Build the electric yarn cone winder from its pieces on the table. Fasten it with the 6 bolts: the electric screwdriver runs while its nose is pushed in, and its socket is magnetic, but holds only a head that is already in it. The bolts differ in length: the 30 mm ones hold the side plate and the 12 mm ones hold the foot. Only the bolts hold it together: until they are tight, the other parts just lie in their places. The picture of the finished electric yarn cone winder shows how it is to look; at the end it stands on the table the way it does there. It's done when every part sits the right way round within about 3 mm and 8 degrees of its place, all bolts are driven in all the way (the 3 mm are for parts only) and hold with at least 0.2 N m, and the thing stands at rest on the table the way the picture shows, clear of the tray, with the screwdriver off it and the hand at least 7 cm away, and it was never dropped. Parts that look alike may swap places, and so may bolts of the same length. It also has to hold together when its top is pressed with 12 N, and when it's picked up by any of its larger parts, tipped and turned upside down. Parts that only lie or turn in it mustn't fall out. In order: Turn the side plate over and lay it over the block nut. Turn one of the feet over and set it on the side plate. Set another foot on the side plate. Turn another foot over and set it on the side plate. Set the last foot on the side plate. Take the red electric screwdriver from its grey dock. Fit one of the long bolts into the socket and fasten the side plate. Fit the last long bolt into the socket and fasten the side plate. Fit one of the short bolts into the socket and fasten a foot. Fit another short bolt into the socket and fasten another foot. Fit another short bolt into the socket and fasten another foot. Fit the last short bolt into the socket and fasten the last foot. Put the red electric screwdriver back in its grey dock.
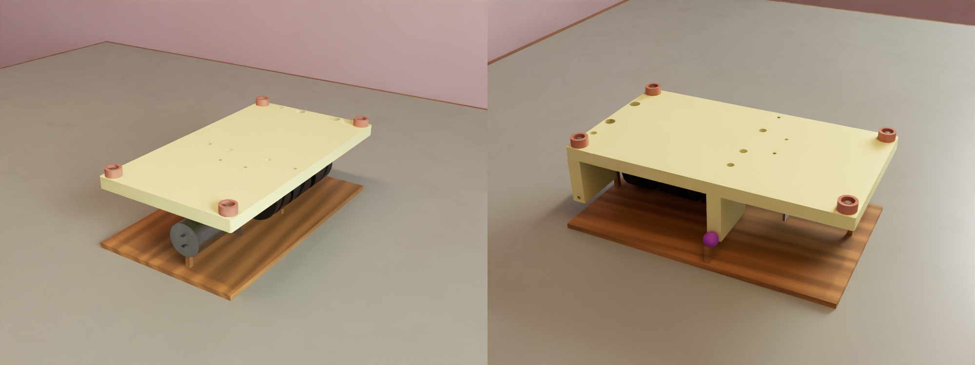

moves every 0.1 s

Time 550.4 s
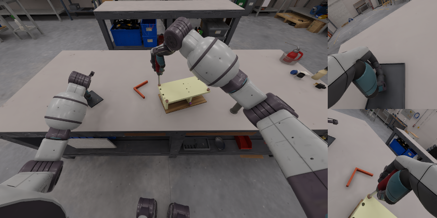C554 R491597396498600505448495585023t519535653i533578655m508579654e595585312 L360650386500599511599501487000t524450633i528435635m509446585e375628266 E508554

hold
R500505500
hold
hold
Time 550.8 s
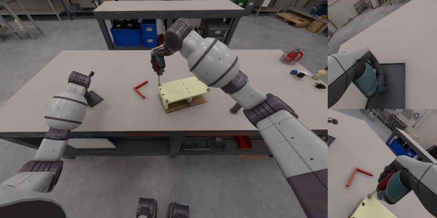C554 R491597396498600505448495585023t519535653i533578655m508579654e595586312 L360650386500599511599501487000t524450633i528435635m509446585e375628266 E508554

R500505501
hold
hold
hold
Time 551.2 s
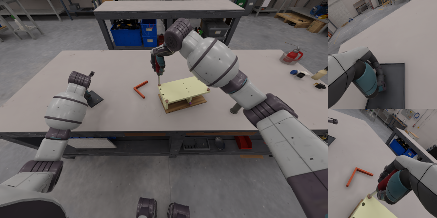C554 R491597396498600505448495585023t519535653i533578655m508579654e595585312 L360650386500599511599501487000t524450633i528435635m509446585e375628266 E508554

hold
hold
R500504499
hold
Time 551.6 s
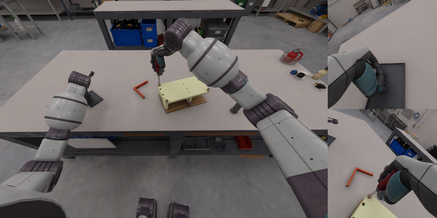C554 R491597396498600505448495585023t519535653i533578655m508579654e595585312 L360650386500599511599501487000t524450633i528435635m509446585e375628266 E508554

R501504500m500490496
R501504501
R501504502 Lt501497499
R500504502 L500501501
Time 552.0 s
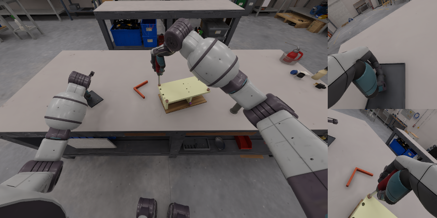C554 R491597396497600504448495585023t519535653i533578655m509578654e595586312 L360650386500599511599501487000t524450633i528435635m509446585e375628266 E508554

R499504501
hold
R500504500t505527492
hold
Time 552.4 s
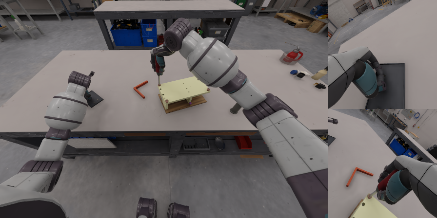C554 R491597396498600504448495585023t519535653i533578655m509578654e594585312 L360650386500599511599501487000t524450633i528435635m509446585e375628266 E508554

hold
R500504500500500500500
hold
hold
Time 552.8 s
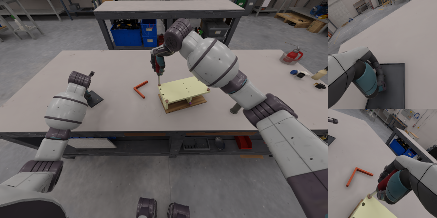C554 R491597396498600505448495585023t520535653i533578655m509578654e594586312 L360650386500599511599501487000t524450633i528435635m509446585e375628266 E508554

hold
R500504500
R500505500
hold
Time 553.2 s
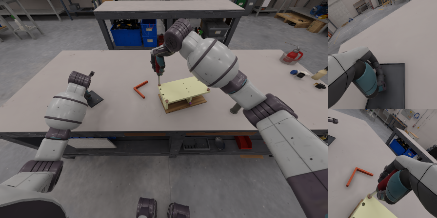C554 R491598396498600505448495585023t519535653i533578655m509578654e595586312 L360650386500599511599501487000t524450633i528435635m509446585e375628266 E508554

hold
hold
Rm500491497
hold
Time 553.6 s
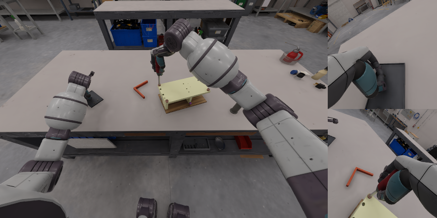C554 R491598396498600505448495585023t519535653i533578655m509578654e595586312 L360650386500599511599501487000t524450633i528435635m509446585e375628266 E508554

hold
L500497501m500500499
R500505500 L500492501
L505488499501504500500m500499498
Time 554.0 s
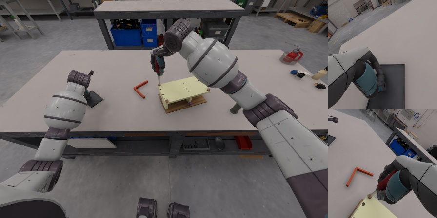C554 R491598396498600505448495585023t519535653i533578655m509578654e595586311 L360648387500599512599501487000t524450633i528435636m509446584e375628266 E508554

L512488497503509499500m500499498
R500504500 L517491496504513498500
L519493496505514497500
R500505500 L519494496506514497500t501498499
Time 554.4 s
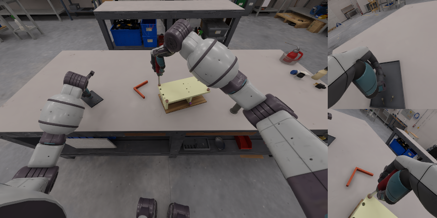C554 R491598396498600505448495585023t519535653i533578655m509578654e595586312 L367644385505598517595500470000t524450633i528435636m509445582e373628261 E508554

L519495495506514497500e493501477
L518496495505514497500
L517496496506513496500
L517497497506513496500
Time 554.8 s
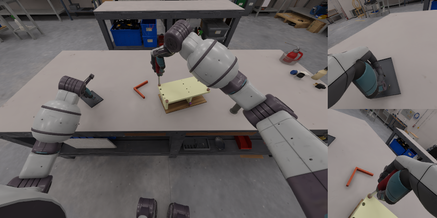C554 R491598396498600505448495585023t519535653i533578655m509578654e595586311 L375642384513596523588500452000t524450633i528435636m509445582e371629252 E508554

R500505501 L517497497506513495500m500500501
L515497496505512495500
R501505501t513527492i498488496m499488496 L515497496505511494500
L515497497506511494500
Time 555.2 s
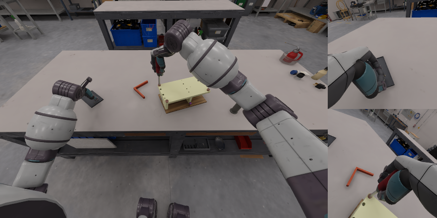C554 R491599396498600505448495585023t518535653i534577655m509578654e595586311 L381641382523594527579498438000t524450633i528435636m509445583e370630245 E508554

Rm500490496 L516497497506511494500
Ri497486495 L515497497505511494500
L514498497505511494500e495498485
L514498497505511494500
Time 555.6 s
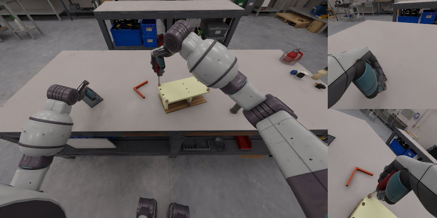C554 R491599396498600505448495585023t520535653i534578655m509578654e595586311 L388639381534589529568497427000t524450633i528435636m509445583e369630239 E508554

R500505500 L514499497505510493500
L514500497504510493500
L514501497504510493500
L514501498504510493500
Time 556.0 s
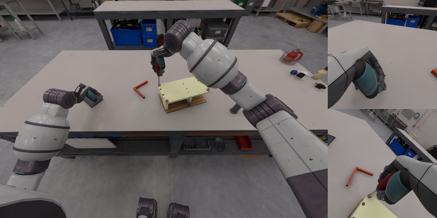C554 R491599396498600505448495585023t520535653i534578655m509578654e595586311 L395639379546584528557496418000t524450633i528435636m509445583e368629234 E508554

L515502498504510493500
L514502498504509493500
L512501499503509493500
L512502499503509492500
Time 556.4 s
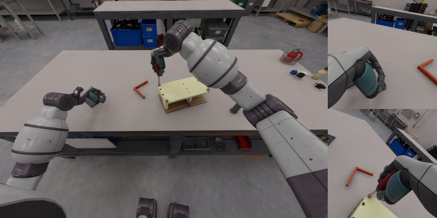C554 R491599396498600505448495585023t520535653i534578655m509578654e595586311 L401639378557578525545496411000t524450633i528435636m509445583e367629231 E508554

R499505500 L512501500503509493500
L510502499503507494500
Rm499491497 L507500500502505495500
L504501499501503497500
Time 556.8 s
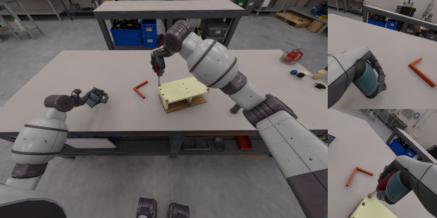C554 R491599396498600505448495585023t520535653i534578655m509578654e594586311 L405639378565572522537496407000t524450633i528435636m509445583e367629230 E508554

hold
hold
L500500501
hold
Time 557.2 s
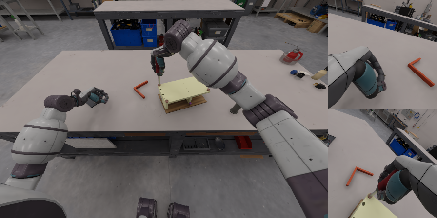C554 R491599396498600505448495585023t520535653i533578655m508578654e594586312 L405639378566572522536496407000t524450633i528435636m509445583e366629230 E508554

hold
hold
hold
hold
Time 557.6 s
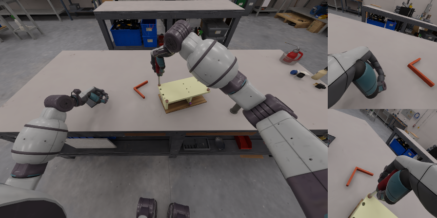C554 R491599396498600505448495585023t520535653i533578655m508578654e594586311 L405639378566572522536496407000t524450633i528435636m509445583e366629230 E508554

hold
hold
Rt505527491
hold
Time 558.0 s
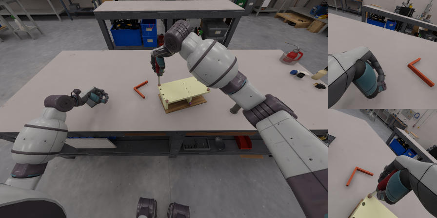C554 R491599396498600505448495585023t520535653i533578655m508578654e594586311 L405639378565572522536496407000t524450633i528435636m509445583e366629230 E508554

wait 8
Li501502499
hold
hold
hold
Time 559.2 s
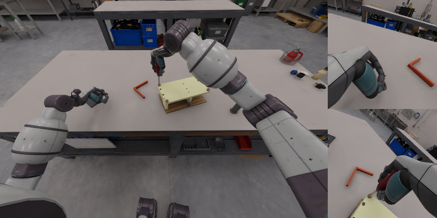C554 R491599396498600505448495585023t520535653i533578655m508578654e594586311 L405639378565572522536496407000t524450633i528435636m509445583e366629230 E508554

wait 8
Rt504527492
hold
hold
R500505500
hold
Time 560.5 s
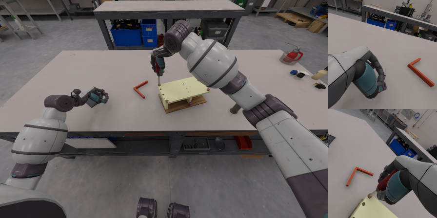C554 R491599396498600505448495585023t519535653i533578655m508578654e595586311 L405639378565572522536496407000t524450633i528435636m509445583e367629230 E508554

hold
hold
hold
hold
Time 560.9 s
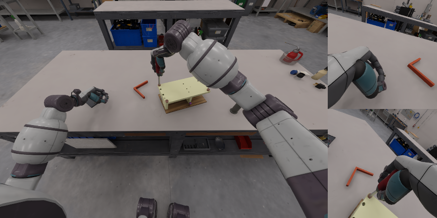C554 R491599396498600505448495585023t519535653i533578655m508578654e595586311 L405639378565572522536496407000t524450633i528435636m509445583e367629230 E508554

Li500502499
hold
hold
R500503500
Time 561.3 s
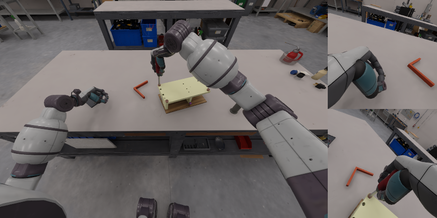C554 R491599396498600505448495585023t519535653i533578655m508578654e595586311 L405639378565572522536496407000t524450633i528435636m509445583e367629230 E508554

R500499500
R499490500
R496479500499500502500
R484476497496501508500
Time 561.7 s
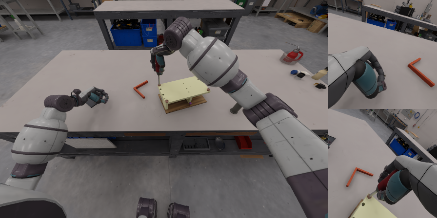C554 R490595396497600504448495585023t520535653i533578655m508578654e594585312 L405639378565572522536496407000t524450633i528435636m509445583e366628230 E508554

R467484492491503516500
R455500489487504521500
R452507492486505523500 L500501500
R453513493487507523500
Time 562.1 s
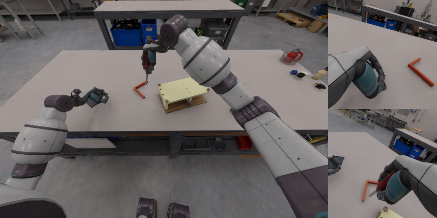C554 R474592392472595490454496589023t520535653i533578655m508578654e584592312 L405639378565572522536496407000t524450633i528435636m509445583e367628230 E508554

R452517492488509522500
R452522490489511521500
R454527491489513521500
R458533493490514520500m500491496
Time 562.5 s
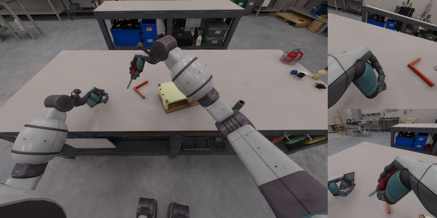C554 R453600389443580481468500595023t520535653i533578655m508578654e571608306 L405639378565572522536496407000t524450633i528435636m509445583e367628230 E508554

R459536493490514518500
R462534492492511514500
R465529490495508510500
R473521492e482516486
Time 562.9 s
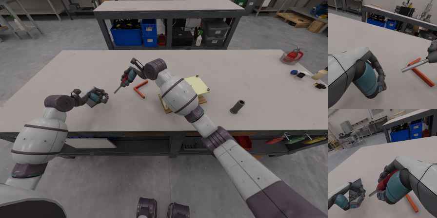C554 R437612386425564482482506598023t520535653i533578655m508578654e559623295 L405639378565572522536496407000t524450633i528435636m509445583e367628230 E508554

R480515493t505527491
R490507497
R496503498
hold
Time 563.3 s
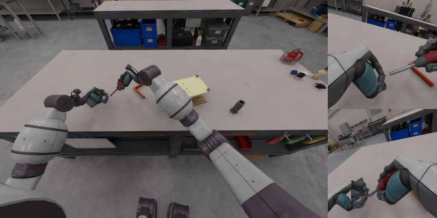C554 R431616384424563483483506598023t520535653i533578655m508578654e555625293 L405639378565572522536496407000t524450633i528435636m509445583e367628230 E508554

hold
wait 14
Rt504527491
hold
hold
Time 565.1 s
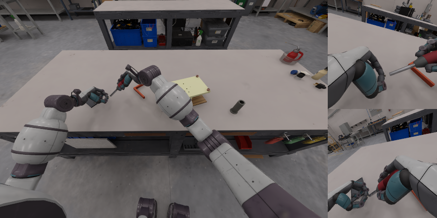C554 R431617384424563483483506598023t520535653i533578655m508578654e555625293 L405639378566572522536496407000t524450633i528435636m509445583e367628230 E508554

L501500500499500501500t501497498i500502498
L502500500498499503500i500503498m500501501
L504499501497498505500m500501502
L506499501496497507500
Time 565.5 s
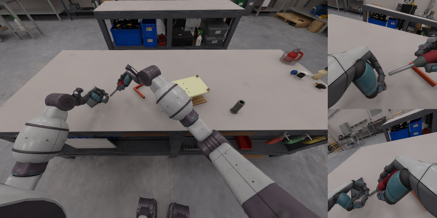C554 R431617384424563483483506598023t520535653i533578655m508578654e555625293 L406639378562576521538495408000t524450633i528435635m509446584e366628231 E508554

L506498501496497506500
L505495501
L504495501499500501500
L503496501
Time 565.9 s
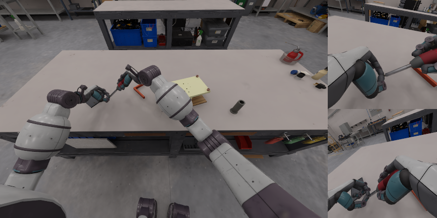C554 R431617384424563483483506598023t520535653i533578655m508578654e555625293 L408638378558579520540493409000t524450633i528435635m509446585e366628234 E508554

hold
L501499500
L502500499
hold
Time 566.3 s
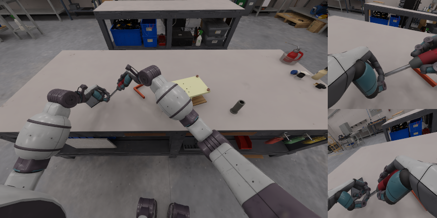C554 R432617384424563483483506598023t519535653i533578655m508578654e555625293 L408637378558579520540493409000t524450633i528435635m509446585e366628235 E508554

L502501501
hold
L501500502
L499498502
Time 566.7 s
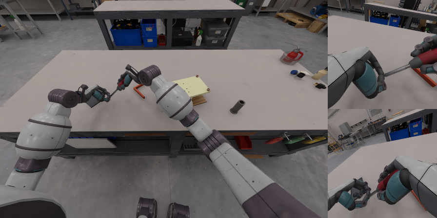C554 R432616384424563484483506598023t519535653i533578655m508578654e555625293 L409637379558579520540493409000t524450633i528435635m509446585e366628235 E508554

L499498501
Rm500490496 L500498499
L501498498
L502498498
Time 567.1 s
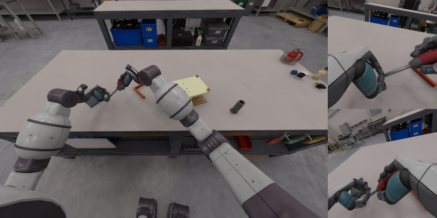C554 R432616384424563484483506598023t519535653i533578655m509578654e555625293 L408637378558579520540493409000t524451633i528435635m509446585e366628235 E508554

L503499498
L503501499
Ri498486496 L503502500
L502503501
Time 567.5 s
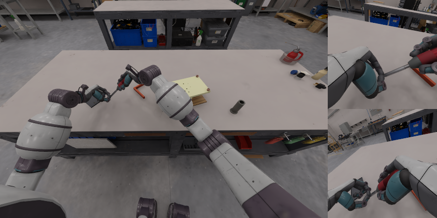C554 R432617384425563483483506598023t519535653i533578655m508578654e555625293 L409637378558579520540493409000t524450633i528434635m509446585e366628235 E508554

L501501502
L499500503
L499498501
L499497499
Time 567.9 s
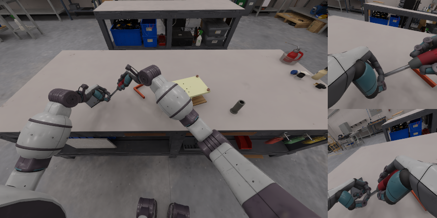C554 R432617384425564484483506598023t519535653i534578655m509578654e555625293 L409637379558579520540493409000t524451633i528435635m509446585e366628236 E508554

Ri497485495 L499497497
Rt506527491 L500498497
L501500497
L503501498
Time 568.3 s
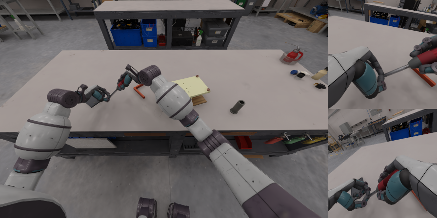C554 R432616384424563483483506598023t520535653i533578655m509578654e555625293 L409637378558579520540493409000t524450633i528435635m509446585e366628235 E508554

L503501499
L502500502
Rt505527492 L502499502
L503497502
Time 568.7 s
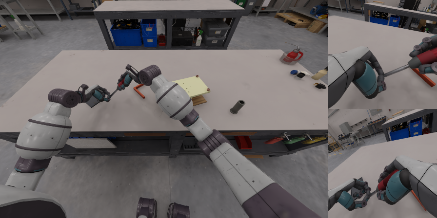C554 R432616384425563483483506598023t520535653i533578655m508578654e555625293 L409637378558579520540493409000t524450633i528434635m509446585e366628235 E508554

L503496501
L503496501
L504497501
L504497501
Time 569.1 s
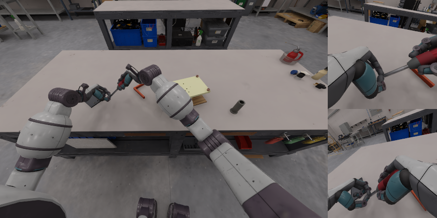C554 R432616385424563483483506598023t520535653i533578655m509578654e556625293 L410636379558579520540493409000t523450633i528434635m509446585e366628236 E508554

hold
hold
Lt501497499
Rt504527492 Lt501496499i501504498
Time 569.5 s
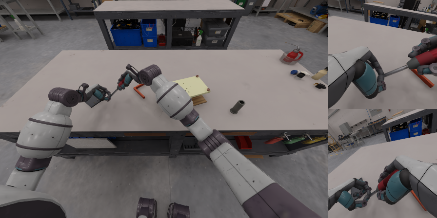C554 R432616385424563484483506598023t520535653i533578655m509578654e556625293 L410636379558579520540493409000t524450633i528434635m509446585e366628236 E508554

Lt501496498i501505497m500500499
Li501505498
Lt501497499i500504498
Ri498486496 Li501504498
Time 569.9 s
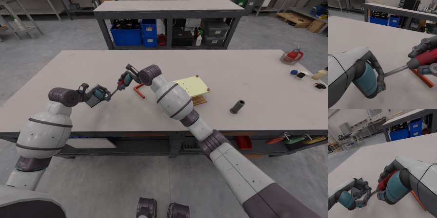C554 R432616385424563484483506598023t519535653i533578655m509578654e556625293 L410636379558579520540493409000t523450633i528434636m509446584e366628236 E508554

Lm500500501
hold
hold
Ri498486495
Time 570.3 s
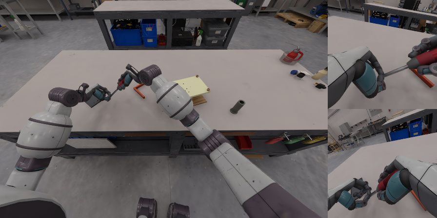C554 R432616385424563484483506598023t519535653i533577655m509578654e556625293 L410636379558579520540493409000t523449633i528434636m509446585e366628236 E508554

hold
hold
hold
Rt506527492
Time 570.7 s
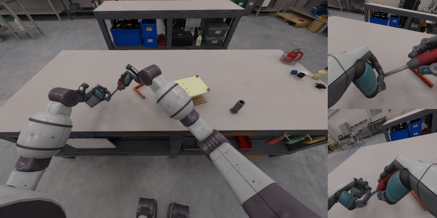C554 R432616385424563484483506598022t519535653i533577655m509578654e556625293 L410636379558579520540493409000t523449633i528434636m509446585e366628236 E508554

hold
hold
hold
hold
